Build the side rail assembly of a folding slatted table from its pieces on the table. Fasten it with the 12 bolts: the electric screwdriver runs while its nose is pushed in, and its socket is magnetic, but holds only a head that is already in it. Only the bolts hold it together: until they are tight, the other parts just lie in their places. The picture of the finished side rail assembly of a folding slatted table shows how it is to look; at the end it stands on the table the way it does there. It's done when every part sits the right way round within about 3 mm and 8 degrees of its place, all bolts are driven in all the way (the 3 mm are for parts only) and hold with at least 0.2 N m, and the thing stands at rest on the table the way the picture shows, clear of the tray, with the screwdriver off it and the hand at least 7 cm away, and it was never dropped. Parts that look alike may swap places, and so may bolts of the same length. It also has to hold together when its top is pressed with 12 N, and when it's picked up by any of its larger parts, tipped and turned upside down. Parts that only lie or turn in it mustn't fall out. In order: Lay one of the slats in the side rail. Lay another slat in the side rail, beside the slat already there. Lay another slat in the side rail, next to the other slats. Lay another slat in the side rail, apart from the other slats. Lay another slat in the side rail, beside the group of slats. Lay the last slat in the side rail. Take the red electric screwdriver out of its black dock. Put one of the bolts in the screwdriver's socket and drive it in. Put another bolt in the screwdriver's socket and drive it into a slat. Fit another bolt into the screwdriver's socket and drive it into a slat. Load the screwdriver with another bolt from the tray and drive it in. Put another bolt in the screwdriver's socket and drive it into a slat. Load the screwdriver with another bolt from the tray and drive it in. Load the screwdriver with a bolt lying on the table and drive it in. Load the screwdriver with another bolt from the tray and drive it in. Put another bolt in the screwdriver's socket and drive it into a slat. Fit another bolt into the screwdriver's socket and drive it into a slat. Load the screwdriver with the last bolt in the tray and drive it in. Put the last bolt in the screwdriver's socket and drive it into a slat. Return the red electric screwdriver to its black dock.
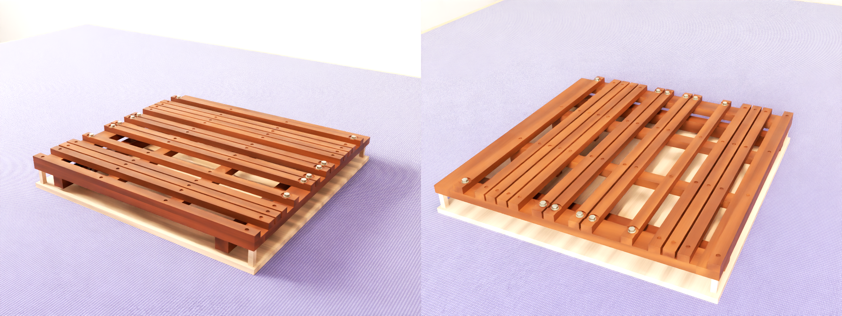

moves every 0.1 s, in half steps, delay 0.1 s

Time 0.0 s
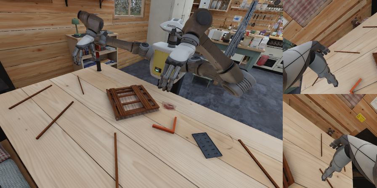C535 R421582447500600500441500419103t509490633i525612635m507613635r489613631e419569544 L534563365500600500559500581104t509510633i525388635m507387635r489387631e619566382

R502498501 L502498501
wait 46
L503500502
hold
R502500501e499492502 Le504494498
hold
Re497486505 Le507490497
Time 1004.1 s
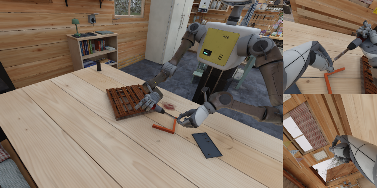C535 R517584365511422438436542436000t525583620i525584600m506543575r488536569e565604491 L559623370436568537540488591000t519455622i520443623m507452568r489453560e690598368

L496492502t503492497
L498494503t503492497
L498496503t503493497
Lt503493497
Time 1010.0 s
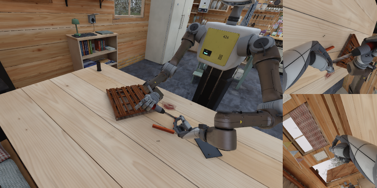C535 R517584365509422438436542436000t525583620i525584600m506543575r488536569e566604491 L558622371473503596544411515000t519455623i520444623m507452568r489453560e665589362

L508500502t502497499i501502499m500500503r500501502
L508500502t501498499i500502499m500500503r500501502
L510502503t501498499m500500503r500501502
L511502502t501498499r500501502
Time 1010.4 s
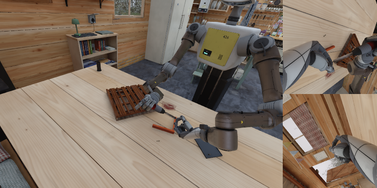C535 R517584365509422439436542436000t525583620i525584600m506543575r488536569e566605491 L559622371473503596544411515000t519455622i520443623m507452571r489455563e667590362

L512504503t501498499i500502499m500500502
L512502503t500498499r500500502
L508502502
Lm500500501
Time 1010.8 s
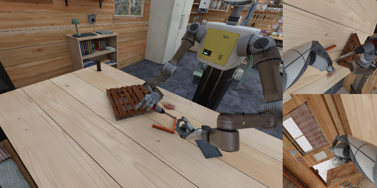C535 R517584366510422439435542436000t525583620i525584600m506543575r488536568e566604491 L562623370473503596544411515000t519454622i520444623m507452573r489455565e669590362

hold
hold
hold
Lm500500501
hold
Lr500500501
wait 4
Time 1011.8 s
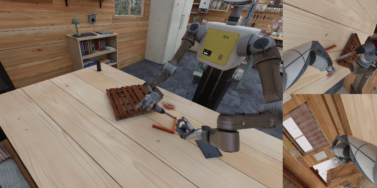C535 R517584365510422439435542436000t525583620i525584600m506543575r488536568e566604491 L562624370473503596544411515000t519454622i520444623m507453574r489455566e669590362

hold
hold
hold
hold
hold
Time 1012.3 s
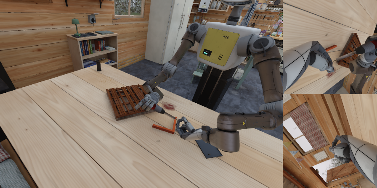C535 R517584365510422439435542436000t525583620i525584600m506543575r488536568e566604491 L562624370473503596544411515000t519454622i520444623m507453574r489455566e669590362

hold
hold
hold
hold
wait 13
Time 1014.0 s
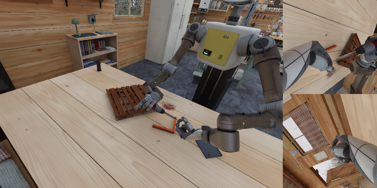C535 R517584365510422439435542436000t525583620i525584600m506543575r488536568e566604491 L562624370473503596544411515000t519454622i520444623m507453574r489455566e669590362

hold
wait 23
R498494503
R488490504
R474484508502500501500 L499496506
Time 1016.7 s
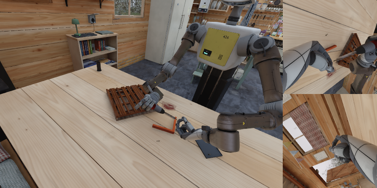C535 R516584366510422439435542436000t525583620i525584600m506543575r488536568e565604491 L562624370473503596544411515000t519454622i520444623m507453574r489455566e669590362

R463478515502500504500 L491494515497500501500
R455476524505498508500e463480511 L481492528493500500500
R451480538508498514500 L471482541482504499500
R451484550513500522500m500501496e458492540 L464474548472506500500
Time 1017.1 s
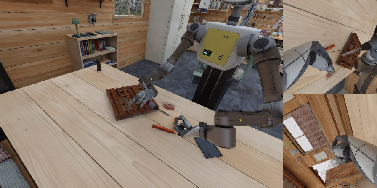C535 R507580370515425436433540437000t525583620i525584600m506543575r488536568e558601495 L558623375474508596544412519000t519454622i520444623m507453574r489455566e667590362

R456486558513502524500 L461466549465506500500
R461490561515500525500 L467466548463508499500e469468486
R467492562515500525500e458490559 L469464544461508500500
R469494563515500525500 L467464543461508500500
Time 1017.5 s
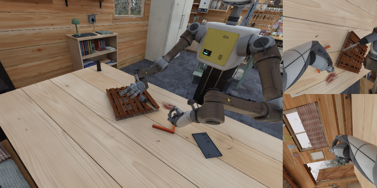C535 R499579381528436429426533441000t525583620i525584600m506543575r488536568e548600508 L550617384480534592545420540000t519454622i520444623m507453574r489455566e662584359

R472496562513500524500 L467464543461508500500
R469496563512500526500 L468466546461508500500
R471498564514500527500 L467470548463508499500
R471498564515498525500 L466474549463508499500
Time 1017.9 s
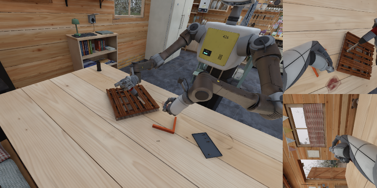C535 R493580394539449423420524444000t525583620i525584600m506543575r488536568e541598521 L543612392485559580547433558000t519454622i520444623m507453574r489455566e652578359

R471496564515498525500 L465480551461508500500
R471494564514500527500 L466484552461508500500
R473494561514500527500 L466492552462508501500
R473494561515500525500 L466498552462508501500
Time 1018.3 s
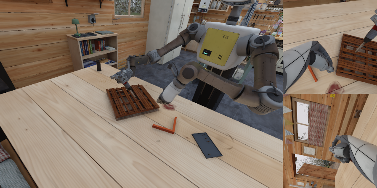C535 R487581405546464419417515446000t525583620i525584600m506543575r488537568e536594530 L536609400489577563550449570000t519454622i520444623m507453574r489455566e642574361

R473494561515498525500 L465504551462508498500
R473494561514498527500 L466508549462508498500
R475496562514500527500 L466512549461508500500
R475500562514500527500e486478536 L469516549461508500500
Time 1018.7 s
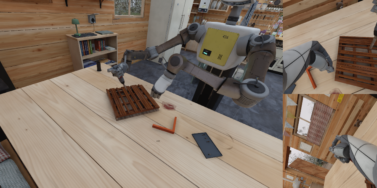C535 R480581420552484416415504447000t525583620i525584600m506543575r488537568e532588543 L528612411494593537555472579000t519454622i520444623m507453574r489455566e623571371

R476504560514500527500 L469520549462508501500
R478510557515498525500 L470520547462508501500e437488555
R482522550514498523500m500501496 L471520545461508500500
R485530540510500518500 L470520547461508500500
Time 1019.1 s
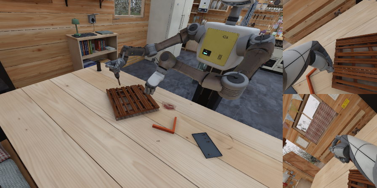C535 R475585432554501416416494446000t525583620i525584600m506543575r488537569e531585551 L520617419497600509559495580000t519454622i520444623m507453574r489455566e609568382

R492538525507500511500 L467520550465508500500
R497538512 L469516549469506500500
R502528501502500504500 L476510537481504500500e462492556
R504514498 L486502524490502501500
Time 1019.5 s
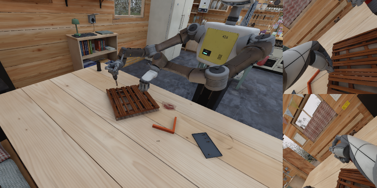C535 R473594435553506416416491446000t525583620i525584600m506543574r488537569e532589550 L513620428498599488563511577000t519454622i520444623m507453574r489455566e599567396

R504504498 L495498513
R504502500 L498498511
R503502502 L499500506
L499500506
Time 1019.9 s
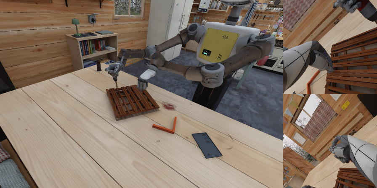C535 R473595435553506416416490446000t525583620i525584600m506543574r488537569e533589550 L511620430497599486563513577000t519454622i520444623m507453574r489455566e597567399

hold
L502496501
R505496499 L503496499
hold
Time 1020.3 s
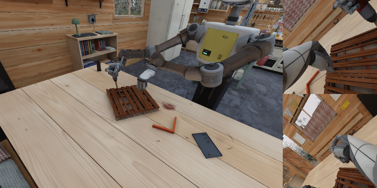C535 R473595435553506416416490446000t525583620i525584600m506543574r488537569e533590550 L511620431497599486563513577000t519454622i520444623m507453574r489455566e597567400

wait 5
L503498499
hold
hold
R503496499
hold
hold
hold
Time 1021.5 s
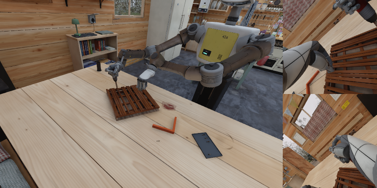C535 R473595435553506416416490446000t525583620i525584600m506543574r488537569e533590549 L511621431497599486563513577000t519454622i520444623m507453574r489455566e597567400

hold
hold
hold
hold
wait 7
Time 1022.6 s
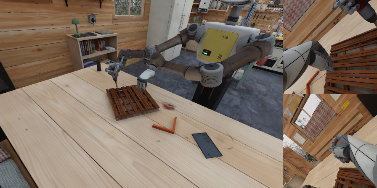C535 R473595435553506416416490446000t525583620i525584600m506543574r488537569e533590549 L511621431497599486563513577000t519454622i520444623m507453574r489455566e597567400

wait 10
R505498499
R507498497
R505500496
R504500498
R504500498
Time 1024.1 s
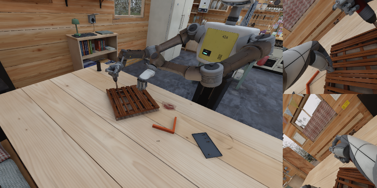C535 R473596435553506416416490446000t525583620i525584600m506543574r488537569e533590549 L511621431497599486563513577000t519454622i520444623m507453574r489455566e597567400

R504500500
hold
R503498502
R503498502
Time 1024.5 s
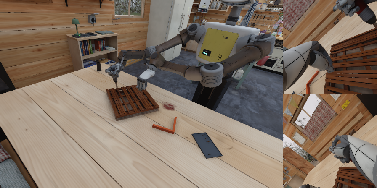C535 R473597435553506416416490446000t525583620i525584600m506543574r488537569e533590549 L511621431497599486563513577000t519454622i520444623m507453574r489455566e597567400

R503500502
hold
R505498503501500503500
R507492509498500503500
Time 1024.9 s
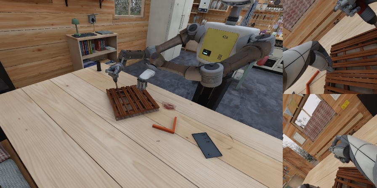C535 R473597435553507416416490446000t525583620i525584600m506543574r488537568e534591549 L511621431497599486563513577000t519454622i520444623m507453574r489455566e597567400

R507488516492500502500
R508482526484500504500e513518498
R509480536478500506500
R511478544475498503500
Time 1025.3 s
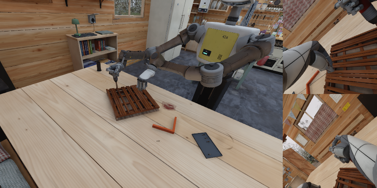C535 R474595439553500415416484448000t525583620i525584600m506543574r488537568e537595551 L511621431497599486563513577000t519454622i520444623m507453574r489455566e597567400

R511480544475498503500
R511484544474500505500
R510488541476500504500
R510490538479498504500
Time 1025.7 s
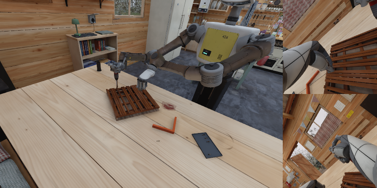C535 R476591449553486416417472452000t525583620i525584599m506543574r488537568e543602551 L511621431497599486563513577000t519454622i520444623m507453574r489455566e597567400

R508492533482498503500m500501496
R506494522487500502500
R506496510495500501500
R504496505
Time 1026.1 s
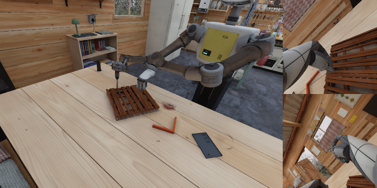C535 R476590455553478419417466455000t525583620i525584599m506543574r488537568e545604550 L511621431497599486563513577000t519454622i520444623m507453574r489455566e597567400

R503496502499498502500
hold
hold
hold
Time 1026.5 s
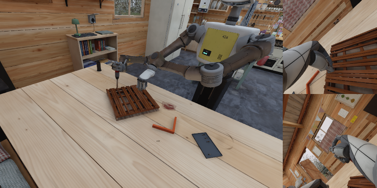C535 R476590456554476419418465455000t525583620i525584599m506543574r488537568e545605549 L511621431497599486563513577000t519454622i520444623m507453574r489455566e597567400

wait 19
R503500499
R503506499
R505512499
R505516499
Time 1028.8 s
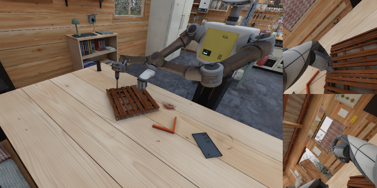C535 R476591456554476419418465455000t525583620i525584599m506543574r488537568e545605549 L511621431497599486563513577000t519454622i520444623m507453574r489455566e597567400

R503516499r499502496
hold
hold
R502508501
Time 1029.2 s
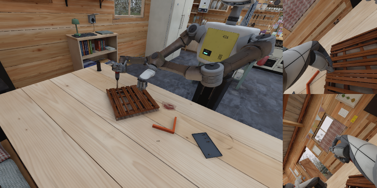C535 R477593455555478419418464455000t525583620i525584599m506543574r488536569e545604548 L511620431497599486563513577000t519454622i520444623m507453574r489455566e597567400

hold
Ri500494498
hold
Re515518472
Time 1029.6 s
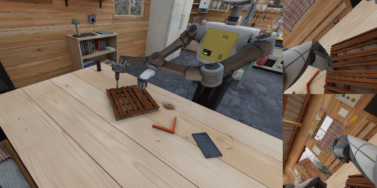C535 R477593455555478419418464455000t525583620i526584599m506543574r488536569e545604548 L511621431497599486563513577000t519454622i520444623m507453574r489455566e597567400

R502508501
hold
hold
hold
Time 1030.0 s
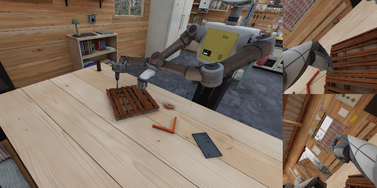C535 R477593455555478419418464455000t525583620i526584599m506543574r488536569e547607545 L511620431497599486563513577000t519454622i520444623m507453574r489455566e597567400

R502508501
hold
hold
R502508501
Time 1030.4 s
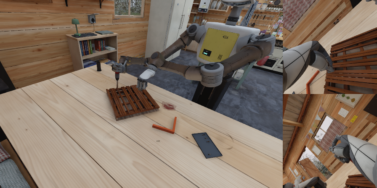C535 R477593455555478419418464455000t525583620i526584599m506543574r488536569e547607545 L511620431497599486563513577000t519454622i520444623m507453574r489455566e597567400

R502510501
hold
hold
hold
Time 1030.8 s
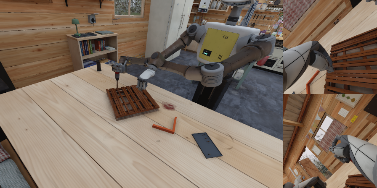C535 R477593455555478419419464455000t525583620i526584599m506543574r488536569e546607545 L511620431497599486563513577000t519454622i520444623m507453574r489455566e597567400

hold
hold
hold
hold
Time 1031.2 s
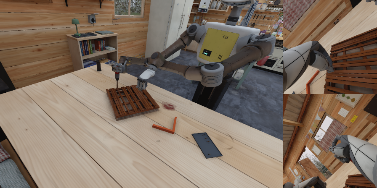C535 R477593455555478419418464455000t525583620i526584599m506543574r488536569e546607545 L511620431497599486563513577000t519454622i520444623m507453574r489455566e597567400

hold
hold
hold
R503508502
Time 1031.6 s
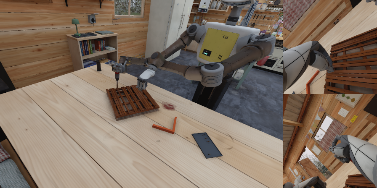C535 R477593455555478419418464455000t525583620i526584599m506543574r488536569e547607545 L511620431497599486563513577000t519454622i520444623m507453574r489455566e597567400

hold
R502508501
hold
R502510501
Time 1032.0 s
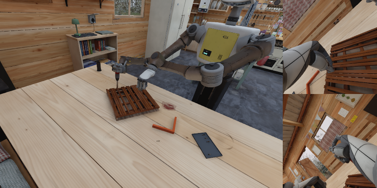C535 R477594455555478419418464455000t525583620i526584599m506543574r488536569e547607545 L511620431497599486563513577000t519454622i520444623m507453574r489455566e597567400

hold
hold
hold
hold
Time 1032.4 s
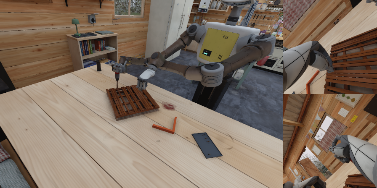C535 R477594455555478419419464455000t525583620i526584599m506543574r488536569e547607545 L511620431497599486563513577000t519454622i520444623m507453574r489455566e597567400

hold
hold
hold
hold
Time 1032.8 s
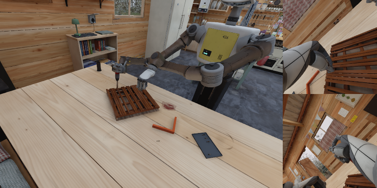C535 R477594455555478419419464455000t525583620i526584599m506543574r488536569e547607545 L511620431497599486563513577000t519454622i520444623m507453574r489455566e597567400

hold
hold
hold
Rm500501496r499502496
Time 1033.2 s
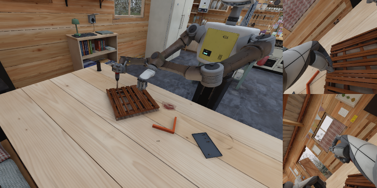C535 R477594456555478419419464454000t525583620i526584599m506543573r488536567e546607545 L511620431497599486563513577000t519454622i520444623m507453574r489455566e597567400

hold
hold
hold
hold
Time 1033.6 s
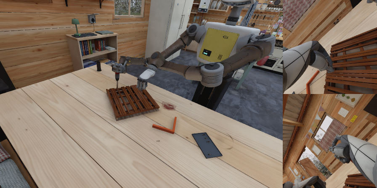C535 R477594456555479419418464455000t525583620i526584599m506543573r488536567e547607545 L511620431497599486563513577000t519454622i520444623m507453574r489455566e597567400

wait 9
L505500496498502499500
L518504485500504500500
L535508472501508498500
R503508499 L551512458504518498500e544502431
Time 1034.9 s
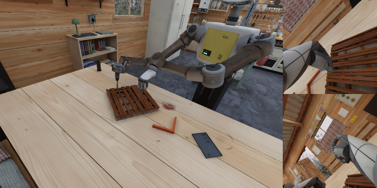C535 R477594456555479419419464455000t525583620i526584599m506543573r488536568e547607545 L514621428497599486566512575000t519454622i520444623m507453574r489455566e600568395

L559512452505528496500
L558512453507534492500
L552510456507538492500
L547508460507538492500e562482428
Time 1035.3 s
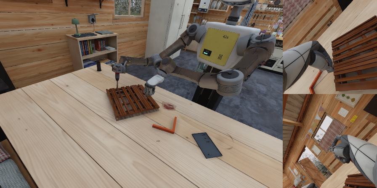C535 R477594455555479419419464455000t525583620i526584599m506543573r488536567e547606545 L526624419498600490581507557000t519454622i520444623m507453574r489455566e613567378

L545508459507540492500
L547508460507540492500
L548508459507538492500
L548508459507538492500t499500500i500501500m499500502r500501501
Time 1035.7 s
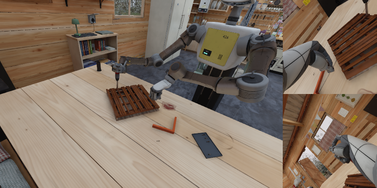C535 R477594455555479419419464455000t525583620i526584599m506543573r488536567e547607545 L535626412501600494593502536000t519454622i520444623m507453574r489455566e623564367

L548506459509540493500t500502500i500498500m499501504r500501503e564466452
L547506460510540492500t499504501i499497501m500500505r500501504
L547504460508538491500t500503500m500500503r500500504
L547506460507538492500t500503500i500498500m500500502r500500502
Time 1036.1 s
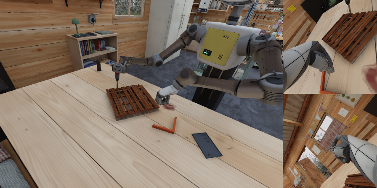C535 R477594455555479419419464455000t525583620i526584599m506543573r488536567e547606545 L546628403506600498600494505000t518457622i519441624m507453579r489456571e640555355

L545504459509540493500i500499500
L545506459509540493500
L547508460507538492500
L547508460507538492500
